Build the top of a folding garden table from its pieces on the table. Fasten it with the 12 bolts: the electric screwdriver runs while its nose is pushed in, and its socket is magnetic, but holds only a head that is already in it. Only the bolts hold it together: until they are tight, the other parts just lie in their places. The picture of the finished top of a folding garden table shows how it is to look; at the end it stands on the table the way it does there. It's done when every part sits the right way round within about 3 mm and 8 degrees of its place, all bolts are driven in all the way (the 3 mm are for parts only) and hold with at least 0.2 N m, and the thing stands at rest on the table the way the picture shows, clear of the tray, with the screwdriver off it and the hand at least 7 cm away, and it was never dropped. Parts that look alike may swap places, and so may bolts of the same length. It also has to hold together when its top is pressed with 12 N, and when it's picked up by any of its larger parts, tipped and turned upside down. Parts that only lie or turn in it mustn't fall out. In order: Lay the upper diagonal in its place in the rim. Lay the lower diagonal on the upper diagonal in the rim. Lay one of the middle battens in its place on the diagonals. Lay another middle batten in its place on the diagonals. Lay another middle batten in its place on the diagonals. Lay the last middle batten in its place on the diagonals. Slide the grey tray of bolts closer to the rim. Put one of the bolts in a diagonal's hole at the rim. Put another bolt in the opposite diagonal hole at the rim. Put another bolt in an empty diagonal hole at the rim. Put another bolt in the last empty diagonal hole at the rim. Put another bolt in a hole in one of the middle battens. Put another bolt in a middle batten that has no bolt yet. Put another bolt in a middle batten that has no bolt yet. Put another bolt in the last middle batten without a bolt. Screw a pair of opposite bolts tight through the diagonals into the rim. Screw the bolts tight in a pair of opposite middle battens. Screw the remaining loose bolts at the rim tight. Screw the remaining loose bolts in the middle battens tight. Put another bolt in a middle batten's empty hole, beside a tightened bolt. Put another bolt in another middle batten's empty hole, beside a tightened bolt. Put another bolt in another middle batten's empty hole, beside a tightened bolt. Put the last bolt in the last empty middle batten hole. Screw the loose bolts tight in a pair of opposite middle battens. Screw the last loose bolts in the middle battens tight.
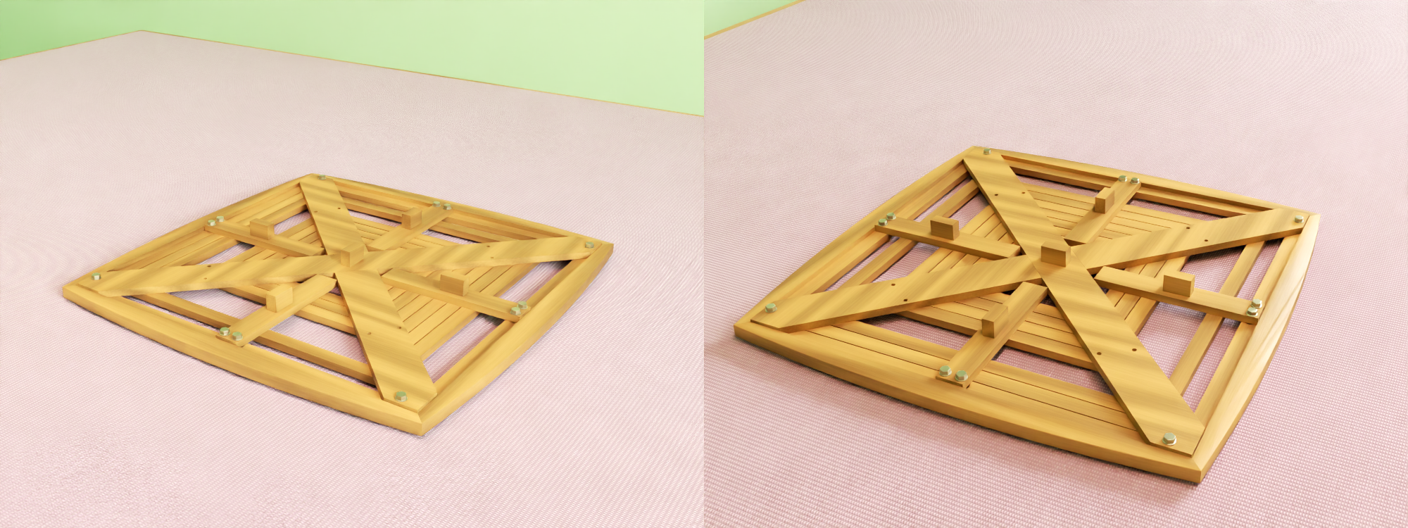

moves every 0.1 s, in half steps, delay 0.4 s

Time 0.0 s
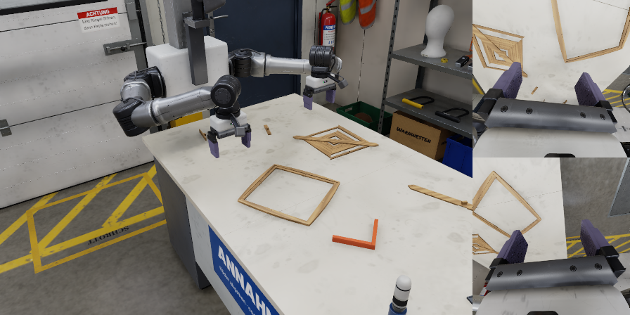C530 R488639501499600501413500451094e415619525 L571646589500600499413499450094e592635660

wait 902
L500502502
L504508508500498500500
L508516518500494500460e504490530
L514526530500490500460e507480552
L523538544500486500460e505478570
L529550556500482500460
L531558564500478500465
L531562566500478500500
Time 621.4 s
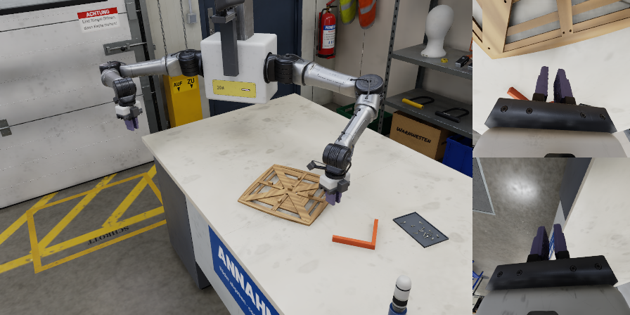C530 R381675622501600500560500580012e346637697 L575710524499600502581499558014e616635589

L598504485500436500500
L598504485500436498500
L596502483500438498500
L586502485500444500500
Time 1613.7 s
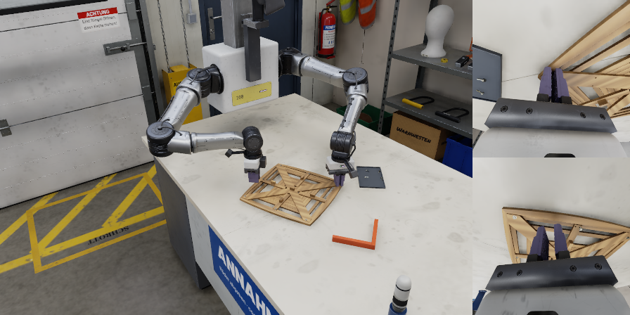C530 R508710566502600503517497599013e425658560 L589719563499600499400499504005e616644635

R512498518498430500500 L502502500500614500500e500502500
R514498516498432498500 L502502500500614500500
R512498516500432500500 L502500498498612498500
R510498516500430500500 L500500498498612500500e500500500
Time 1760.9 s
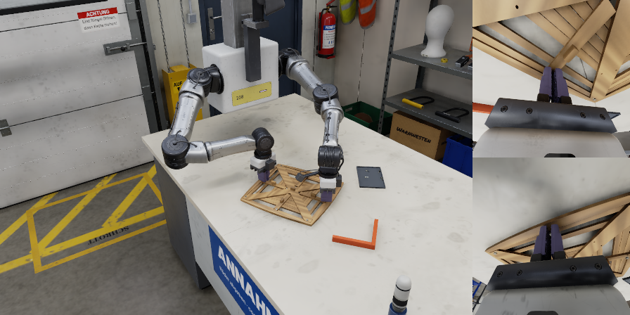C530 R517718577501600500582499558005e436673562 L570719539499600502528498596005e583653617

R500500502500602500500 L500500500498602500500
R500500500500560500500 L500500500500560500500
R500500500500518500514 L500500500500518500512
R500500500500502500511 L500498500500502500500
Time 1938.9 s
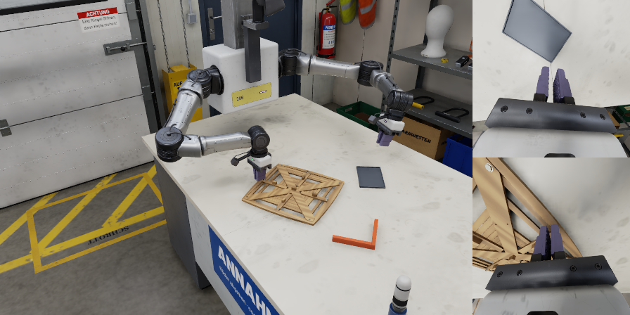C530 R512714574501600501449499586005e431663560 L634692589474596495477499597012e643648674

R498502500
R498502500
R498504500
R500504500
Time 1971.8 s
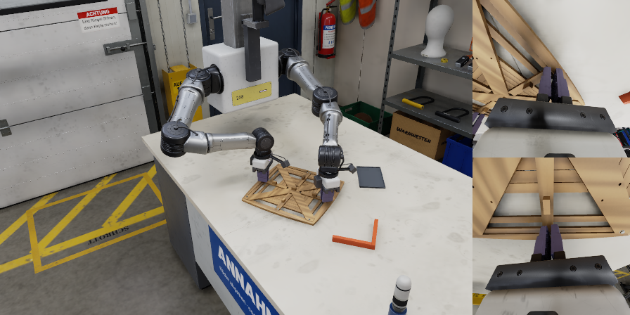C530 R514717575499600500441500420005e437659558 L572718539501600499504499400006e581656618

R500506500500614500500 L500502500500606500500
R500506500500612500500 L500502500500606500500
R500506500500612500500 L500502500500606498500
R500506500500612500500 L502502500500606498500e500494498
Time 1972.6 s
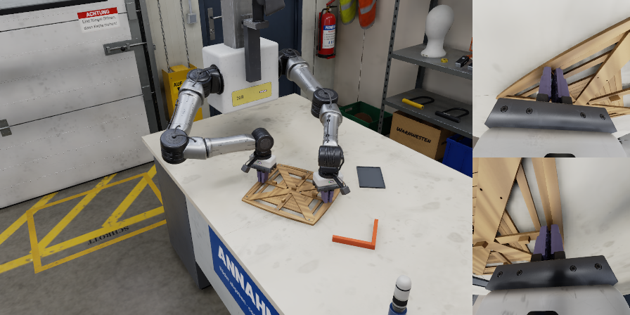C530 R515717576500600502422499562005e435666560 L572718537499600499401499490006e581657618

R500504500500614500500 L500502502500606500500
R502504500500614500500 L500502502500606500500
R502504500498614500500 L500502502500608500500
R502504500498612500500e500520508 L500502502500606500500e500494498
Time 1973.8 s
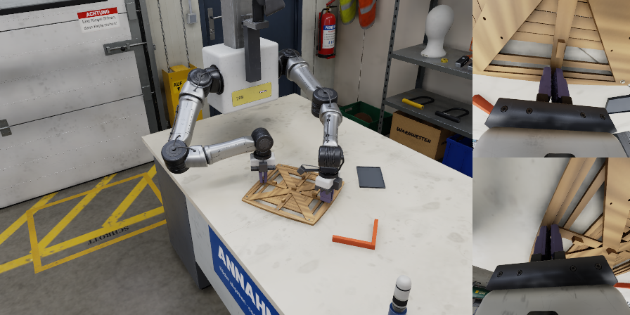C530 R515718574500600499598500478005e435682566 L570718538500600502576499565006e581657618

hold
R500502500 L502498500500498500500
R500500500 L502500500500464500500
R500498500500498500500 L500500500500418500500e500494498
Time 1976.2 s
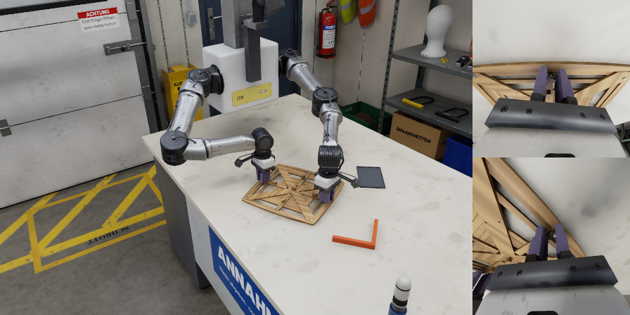C530 R516717576501600501443499582017e435667560 L572718538500600498438499422017e581656618

R500500500500388502500 L502498500500386500500
R500500500500388500500 L498500500498388500500
R500502500500386500500 L498504500500420500500
R500498500500388500500 L500500500500466500500
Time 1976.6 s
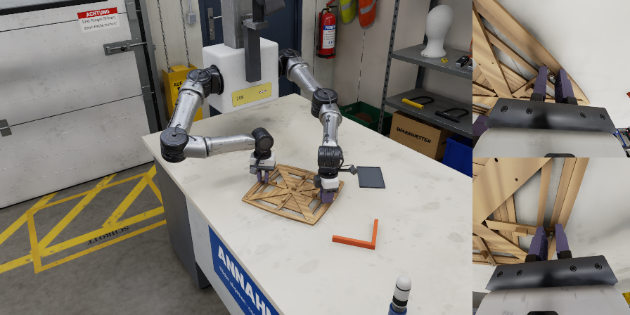C530 R515717576500600501401500510017e436664559 L572718539502600500520499402017e581657618

R500500500500388500500
R500500500500388500500
R500500500500422500500
R500500500500468500500
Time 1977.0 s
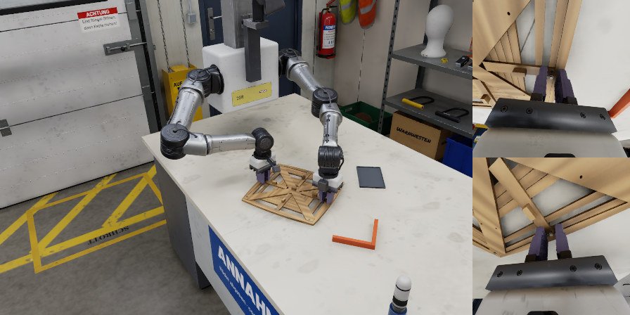C530 R514717575499600500435500424017e437658557 L571718539502600501584499446017e581657617

hold
hold
hold
hold
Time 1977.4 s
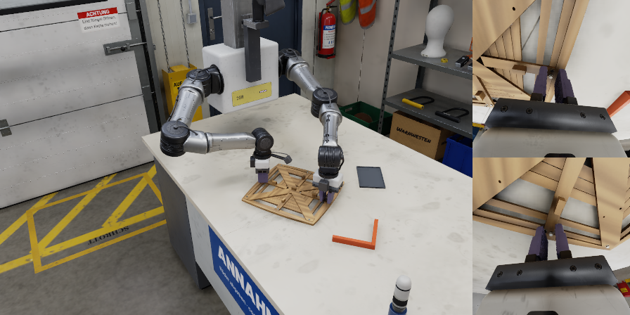C530 R515717575499600500495500400017e437656557 L571718539502600501584499446017e581657618

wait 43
L500500500500506500500
R500498500500502502489 L500500500500514500489
L500500500500514500500
R500500500
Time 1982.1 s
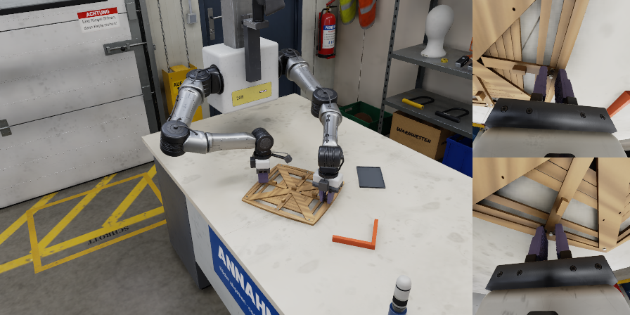C530 R514717575499600500497500400017e437656557 L571718539502600501584499446017e581657618

hold
hold
hold
hold
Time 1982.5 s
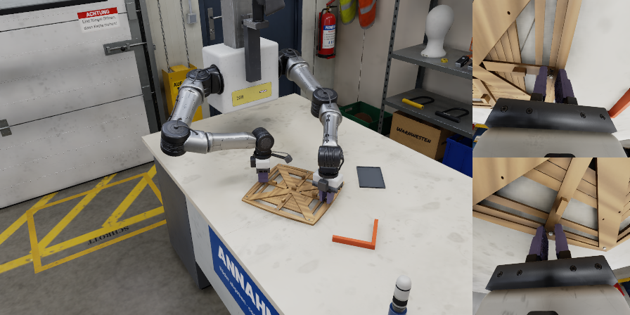C530 R514717575498600500496500400011e437656557 L571718539502600500580499440017e581657618

hold
hold
R500502500 L500500500500530500500
R500504500 L500500500500576500500
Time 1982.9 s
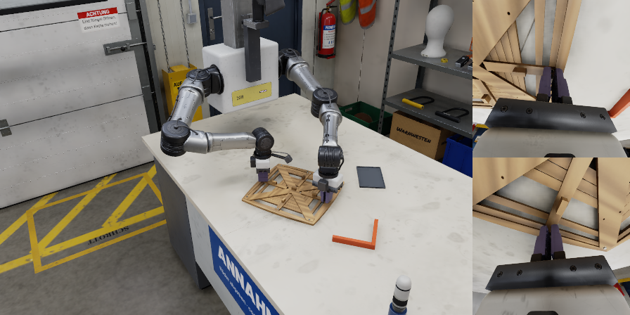C530 R514717575498600500496500400005e437656557 L571718539502600500580499440006e581657618

R498506500 L500502500500604500500
L500502500500612500500
L500500500500612500500e500496498
R498504502500500500500 L500500500500614500500
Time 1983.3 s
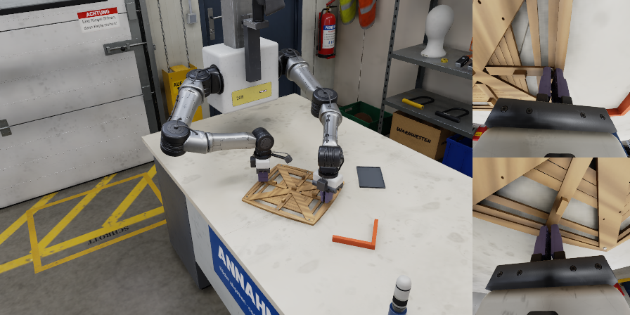C530 R514717575498600500496500400005e437656557 L571718539502600500568499427006e581657618

R500504504 L500500500500614500500
L500500500500612500500
R502504502 L500500500500612500500
R502504500 L500502500500612500500e500494498
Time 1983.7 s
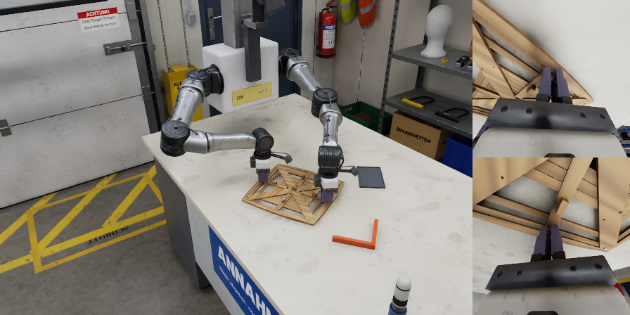C530 R514718575499600500496500400005e437656557 L572718539501600499490499400006e581657618

L500502500500612500500
R502504498 L500502500500612500500
R500504498 L500502500500612500500
L500502500500614500500
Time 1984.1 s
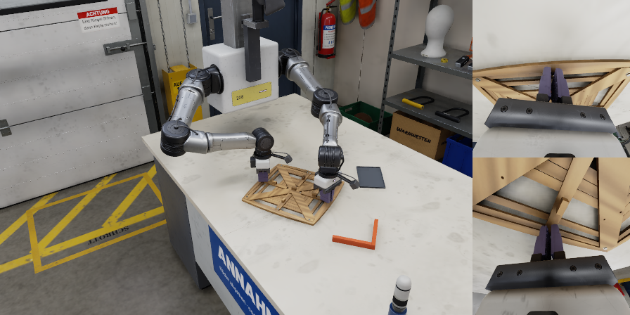C530 R514718575498600500496500400005e437656557 L572718538500600498418499443006e581657618

R498504500 L500502500500614500500
L500502500500614500500e502496500
Re500494498 L500502500500612500500
R500504500 L500502500500612500500
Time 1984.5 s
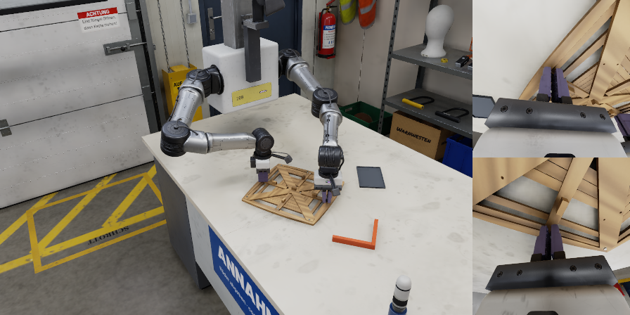C530 R514718575499600500497500400005e437656557 L572718537498600500406499534006e581657618

R500504500500530500500 L500500500498612500500
R500504500500576500500 L500500500498612500500
R500504500500604500500 L500500500500612500500
R500504500500614500500 L500500500500614500500
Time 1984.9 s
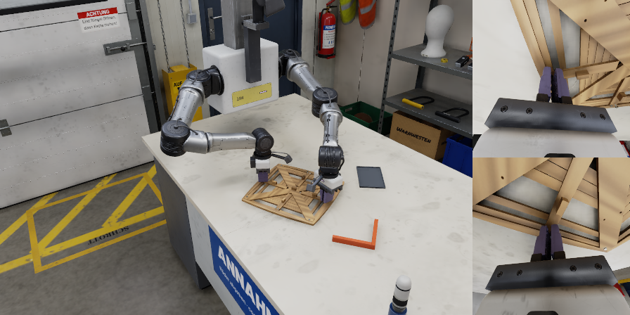C530 R514718575499600500497500400005e437656557 L571718537498600501455498589006e581656617

R500504500500614500500 L500500500500614500500e500494500
R500504500500614500500 L500500500500612500500
R500504500500614500500 L500500500500582500500
R500504500500614500500 L500500500500536500511
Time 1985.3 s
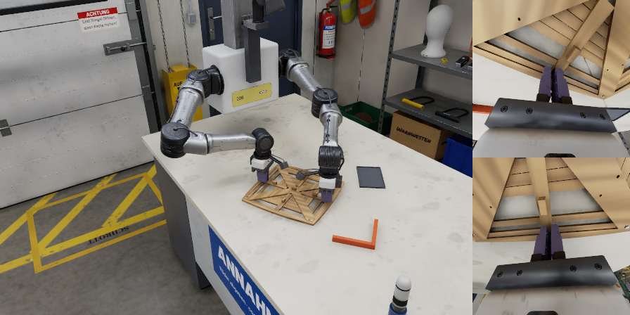C530 R514718575499600501442500418005e437658557 L570718537499600502538499592006e581657618

R500504500500614500500e496514506
R500504500500616500500 L500498500
R500504500500614500500 L500498500498500500500
R500504500500614500500
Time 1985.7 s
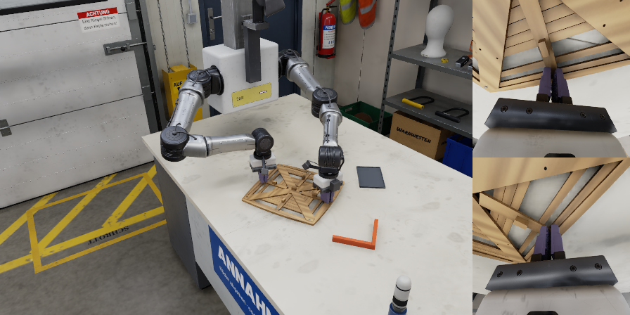C530 R515718576499600502400499490005e436662558 L570718538500600502588499547006e581657617

R500504500498614500500 L500500500500470500500
R500504500498614500500 L500500500500422500500
R500504500500614500500 L500500500500394500500
R500504500500614500500e498518506 L502500502500388500500
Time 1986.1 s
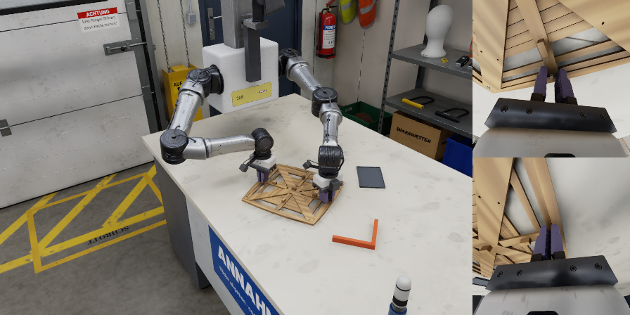C530 R516718576500600502428499569005e435666560 L570718538500600501589499546017e581656617

R500504500500614500500 L500502502500386500500e500496498
R500504500500612500500 L500500500500386500500
R500504500498612500500 L498500500500386500500
R500504500498614500500 L500502500500386500500
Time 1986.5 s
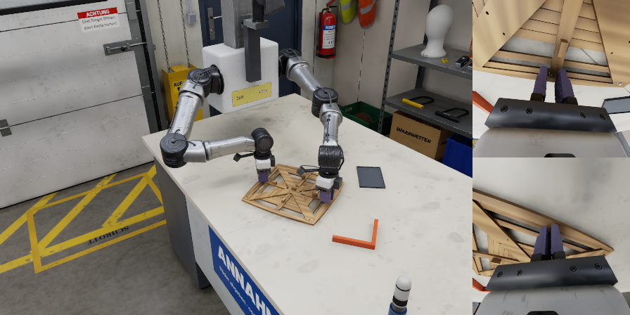C530 R516718575501600501517499599005e435671562 L570718538499600501537499593017e582657618

R500504500500614500500 L500500500500386500500
R500504500500614500500 L500500500500386500500e502496498
R500502500500614500500 L500500500500384502500
R500502500500614500500 L502498500500384500500
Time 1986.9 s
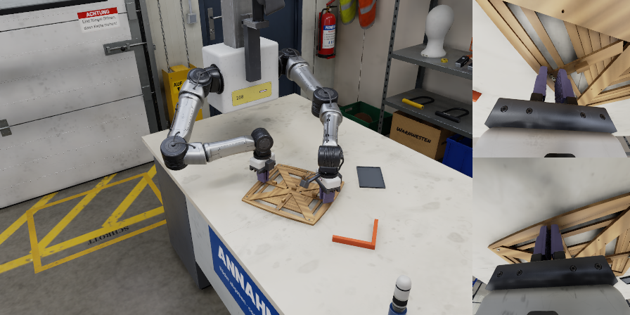C530 R516718575501600500579500561005e434675563 L571718537499600500463499593017e581656618

R500504500498612500500e502522512 L500500500500386500500
R500504500500612500500 L498502500500386500500
R500504500500584500500 L500500500500386500500
R500504500500538500512 L500500502500386500500e502496500
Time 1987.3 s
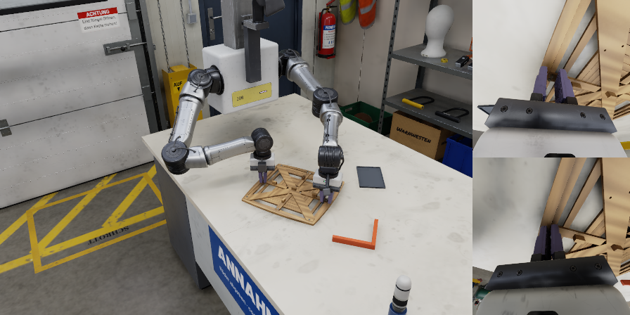C530 R515718574500600500598500479005e434681566 L572718537499600499405499531017e582657618

R500502500 L500500500500386500500
L502498500500386500500
R500500500 L500500502500386500500
R500496502 L500500502500386500500e504496500
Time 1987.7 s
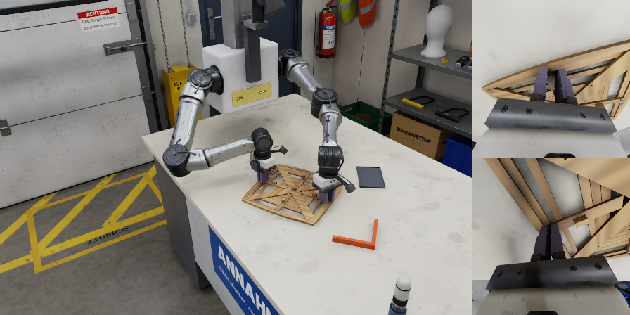C530 R515718574499600499562500422005e435686568 L572718538500600499415499447017e581657618

R500496500500470500500 L500500500500386500500
R500498498500424500500 L500500498498386500500
R500498498500396500500 L500500498498386500500
R500500500500388500500 L500500500500386500500
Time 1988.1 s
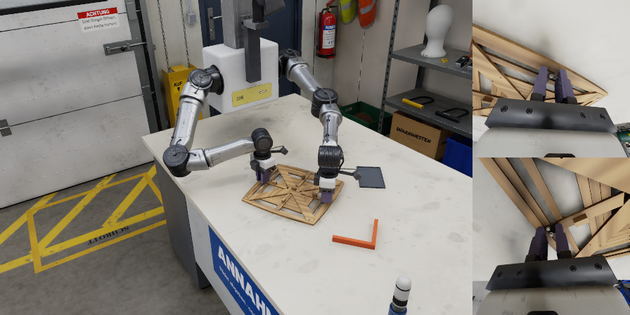C530 R515718574499600500561500421017e435686568 L572718539501600500486500401017e581657618

R500500502500386500500 L498500500500416500500e496496498
R500500500500386500500 L500502500500462500500
R500500498500388500500
R500500500500388500500
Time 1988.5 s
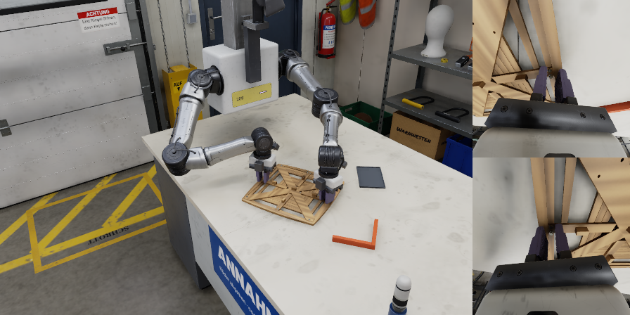C530 R515717574500600499595500468017e435683566 L571718539502600500566499425017e582657618

R500498500500388500500e498470488
R500500500500386500500
R500500500500388500500
R500500502502388500500
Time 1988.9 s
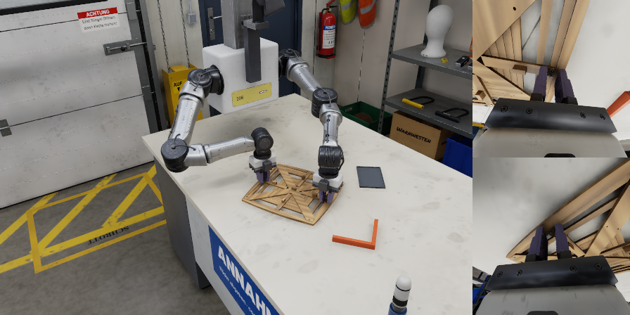C530 R516717574500600499586500551017e435678564 L571718539501600501584499446017e581657617

R502500500502388500500
R500500500500388500500
R500500500500388500500
R500500500500386500500
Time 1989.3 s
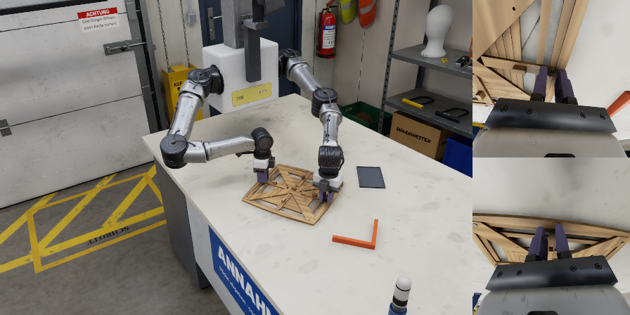C530 R516717575501600500517500599017e435672562 L571718539501600500584499446017e581657617

R500498498500388500500
R500500500500388500500e502476492
R500500500500388500500
R500500500500388500500
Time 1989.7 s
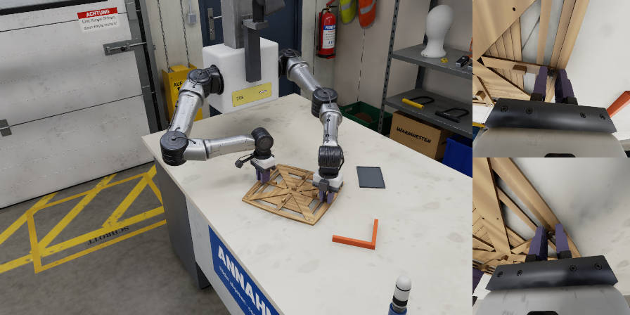C530 R516717576500600501436499577017e435668560 L571718539501600500584499446017e581657617

R500500500502388500500
R500500500502388500500
R500500500500386500500
R500500500498388500500
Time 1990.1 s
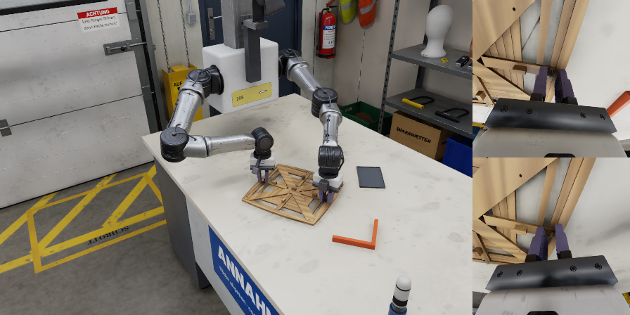C530 R515717576500600501400500502017e436663559 L571718539501600500584499446017e581657617

R500500500500418500500
R500500500500462500500
hold
hold
